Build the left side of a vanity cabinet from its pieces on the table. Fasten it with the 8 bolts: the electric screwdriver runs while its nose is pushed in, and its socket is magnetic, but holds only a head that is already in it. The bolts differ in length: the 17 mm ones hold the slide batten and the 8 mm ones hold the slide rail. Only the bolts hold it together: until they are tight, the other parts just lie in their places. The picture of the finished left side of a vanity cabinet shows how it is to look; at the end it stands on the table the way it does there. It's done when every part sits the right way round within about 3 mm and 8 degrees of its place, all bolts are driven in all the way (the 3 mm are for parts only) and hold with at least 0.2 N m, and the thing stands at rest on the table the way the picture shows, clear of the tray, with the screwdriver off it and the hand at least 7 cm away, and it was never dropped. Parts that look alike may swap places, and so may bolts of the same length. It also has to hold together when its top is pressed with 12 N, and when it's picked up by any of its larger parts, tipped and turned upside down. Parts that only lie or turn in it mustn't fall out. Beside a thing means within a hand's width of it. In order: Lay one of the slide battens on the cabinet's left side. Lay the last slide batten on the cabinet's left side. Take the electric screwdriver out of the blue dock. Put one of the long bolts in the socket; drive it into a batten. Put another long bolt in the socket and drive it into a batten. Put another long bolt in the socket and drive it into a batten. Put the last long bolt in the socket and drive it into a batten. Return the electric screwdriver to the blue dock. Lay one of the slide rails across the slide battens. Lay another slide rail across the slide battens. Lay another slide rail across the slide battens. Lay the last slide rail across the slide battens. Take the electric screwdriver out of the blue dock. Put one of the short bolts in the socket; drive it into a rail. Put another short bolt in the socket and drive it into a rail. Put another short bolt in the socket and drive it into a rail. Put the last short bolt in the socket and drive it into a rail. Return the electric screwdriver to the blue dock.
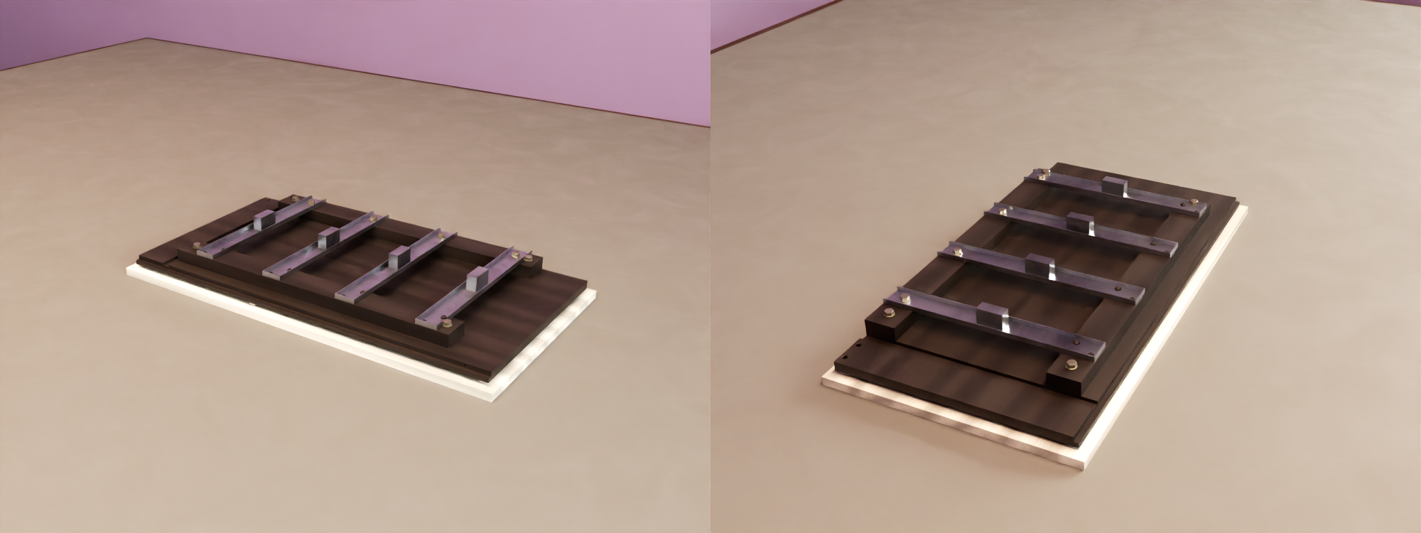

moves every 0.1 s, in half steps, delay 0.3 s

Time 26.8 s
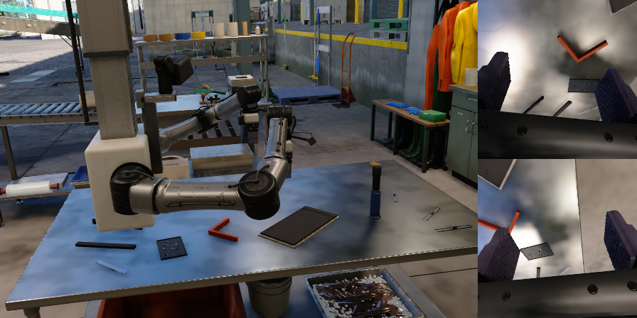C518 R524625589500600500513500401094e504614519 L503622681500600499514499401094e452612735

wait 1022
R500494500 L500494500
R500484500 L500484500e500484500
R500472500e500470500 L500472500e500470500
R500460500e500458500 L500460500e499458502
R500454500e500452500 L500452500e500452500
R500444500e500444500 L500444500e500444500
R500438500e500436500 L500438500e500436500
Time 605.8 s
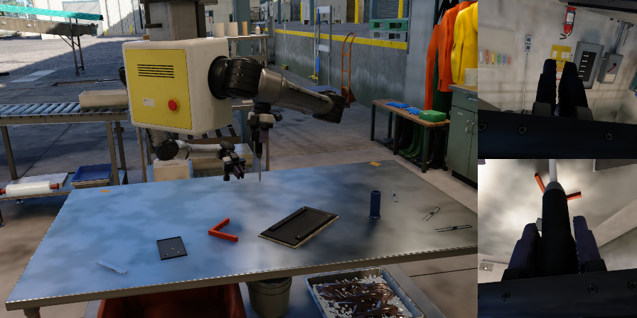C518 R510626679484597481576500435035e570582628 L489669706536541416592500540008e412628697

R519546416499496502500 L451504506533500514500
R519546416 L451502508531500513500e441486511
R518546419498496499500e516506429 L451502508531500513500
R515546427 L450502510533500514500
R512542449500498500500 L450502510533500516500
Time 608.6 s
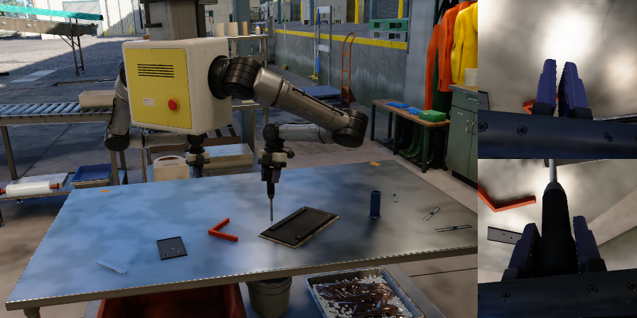C518 R518652641485597480579500439035e579591591 L444670713500600500592500540008e364616699

hold
hold
hold
hold
hold
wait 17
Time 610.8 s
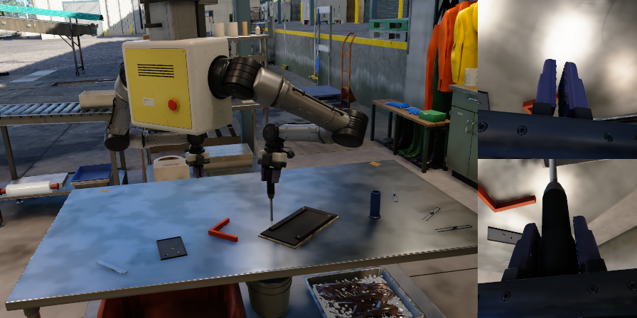C518 R518652641485597480579500439035e579591591 L444670713500600500592500540008e364616699

hold
hold
hold
hold
hold
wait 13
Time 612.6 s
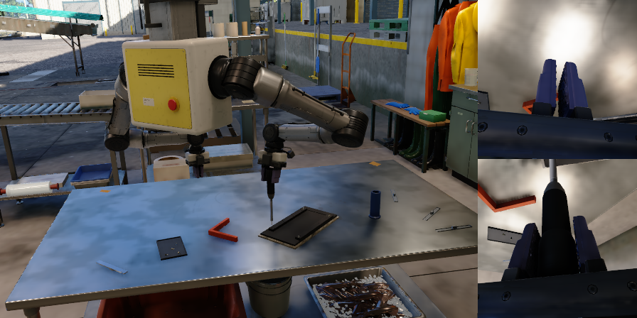C518 R518652641485597480579500439035e579591591 L444670713500600500592500540008e364616699

hold
hold
hold
hold
hold
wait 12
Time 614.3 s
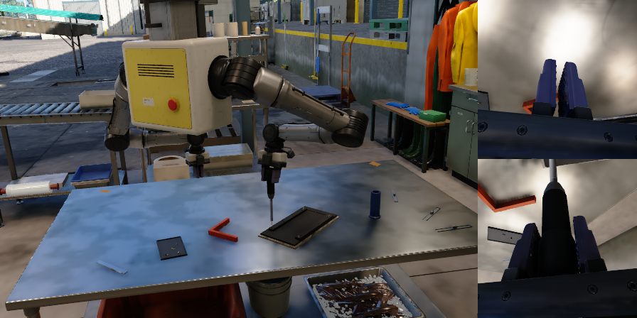C518 R518652641485597480579500439035e579591591 L444670713500600500592500540008e364616699

hold
hold
hold
hold
hold
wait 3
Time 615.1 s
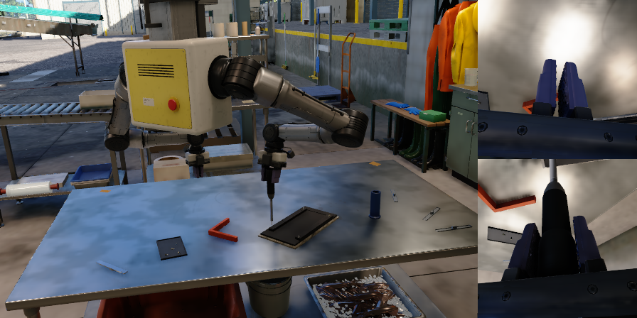C518 R518652641485597480579500439035e579591591 L444670713500600500592500540008e364616699

hold
hold
hold
hold
hold
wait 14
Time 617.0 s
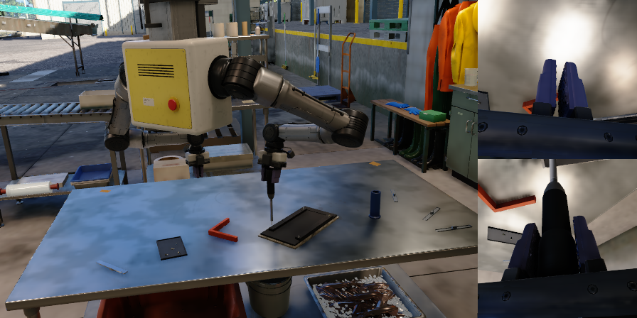C518 R518652641485597480579500439035e579591591 L444670713500600500592500540008e364616699

hold
hold
hold
hold
hold
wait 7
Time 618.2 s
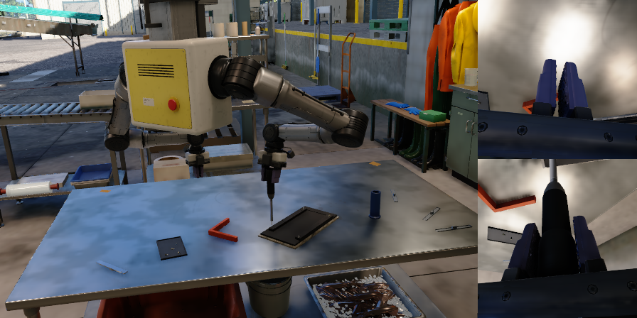C518 R518652641485597480579500439035e579591591 L444670713500600500592500540008e364616699

hold
hold
hold
hold
hold
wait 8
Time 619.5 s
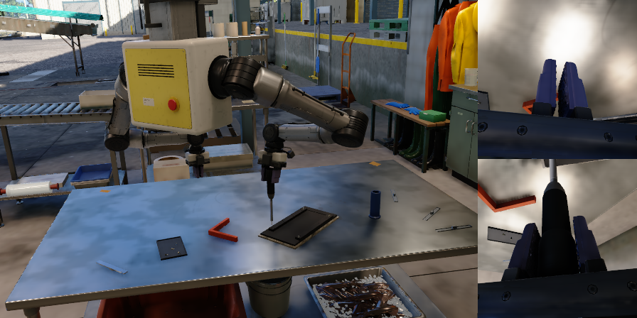C518 R518652641485597480579500439035e579591591 L444670713500600500592500540008e364616699

R501500498
R501502498
R501506496
R499510496
R499510496
R499508497
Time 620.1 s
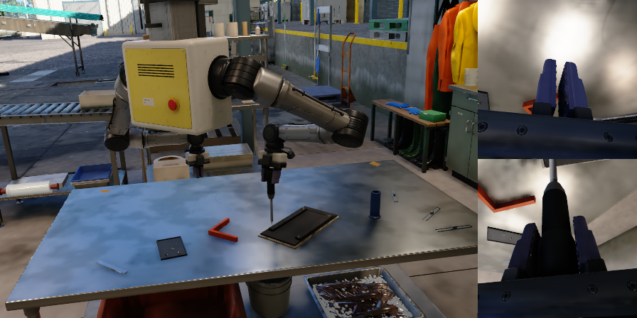C518 R518653640485597480579500439035e579591591 L444670713500600500592500540008e364616699

R501506498
R500506500
R502506501
R502506501
R500506500
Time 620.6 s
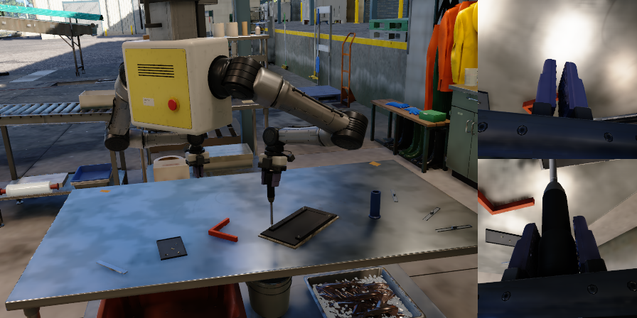C518 R518656639485597480579500439035e579593590 L444670713500600500592500540008e364616699

R500506500
R500506500
hold
R500502500
R500504500
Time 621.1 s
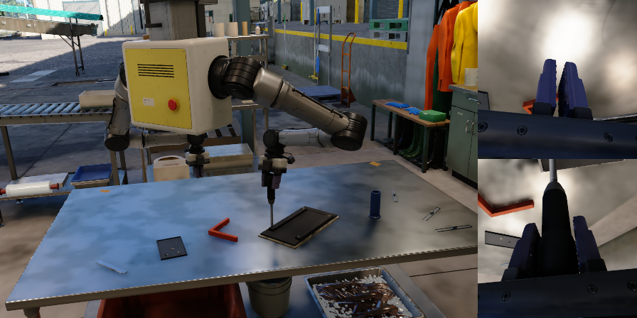C518 R518658639485597480579500439035e578593590 L444670713500600500592500540008e364616699

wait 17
R500504500
R498506499
R498508499
hold
hold
R501506498
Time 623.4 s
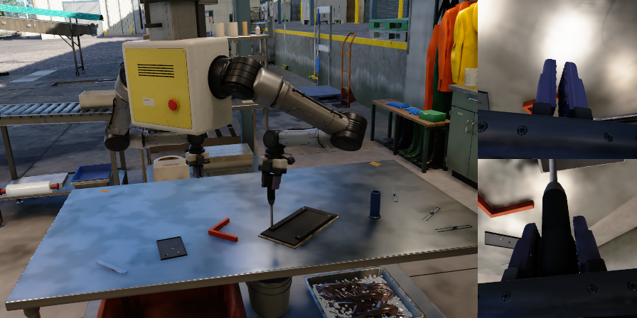C518 R518658639485597480579500439035e578594590 L444670713500600500592500540008e364616699

hold
R501506498
hold
hold
hold
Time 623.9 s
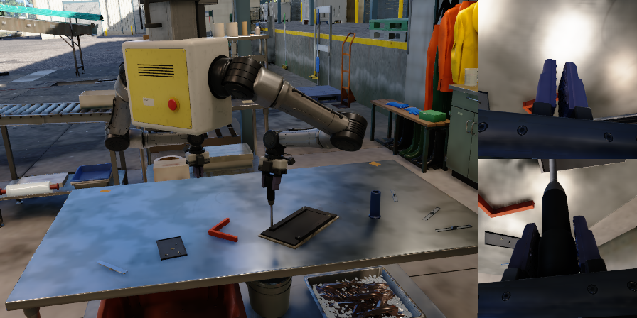C518 R518658639484597480579500439035e578594590 L444670713500600500592500540008e364616699

hold
R498506499
hold
R500506500
hold
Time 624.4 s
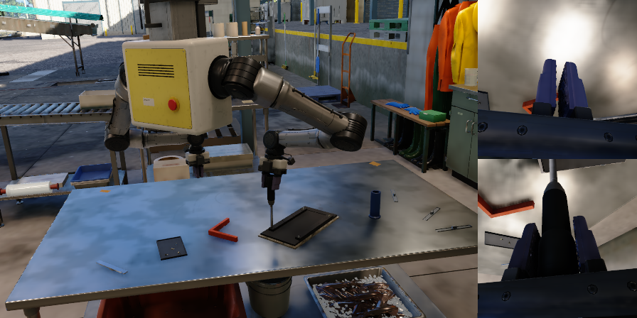C518 R518659639484597480579500439035e578594590 L444670713500600500592500540008e364616699

R501506498
hold
hold
hold
hold
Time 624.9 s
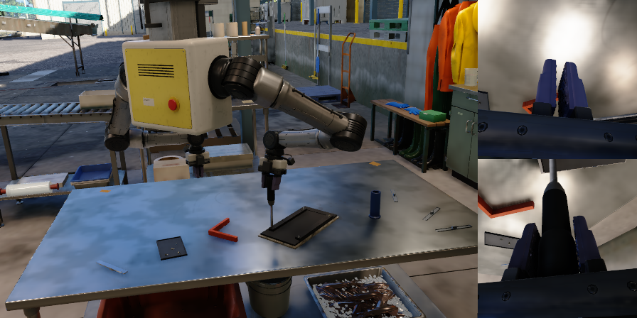C518 R518659639484597480579500439035e578594590 L444670713500600500592500540008e364616699

hold
R500506500
hold
hold
R501506498
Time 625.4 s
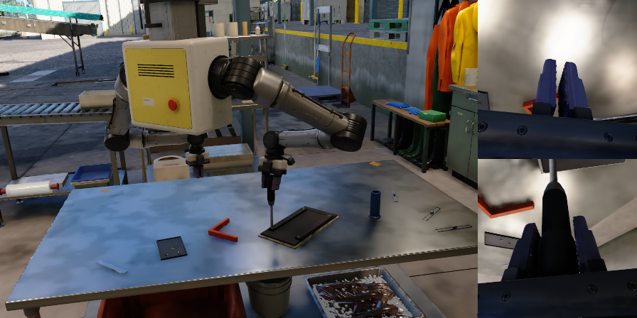C518 R518659639484597480579500439035e578594590 L444670713500600500592500540008e364616699

hold
hold
hold
hold
hold
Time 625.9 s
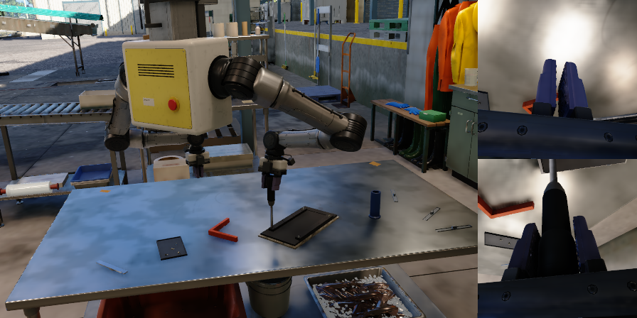C518 R518659639484597480579500439035e578594590 L444670713500600500592500540008e364616699

R501506498
hold
hold
R498506499
hold
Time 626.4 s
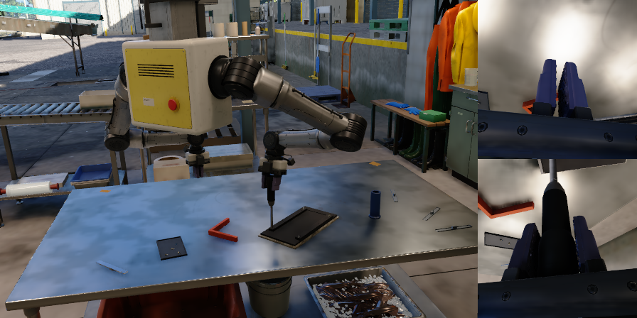C518 R518659639484597480579500439035e578594590 L444670713500600500592500540008e364616699

R500506500
hold
hold
hold
R501506498
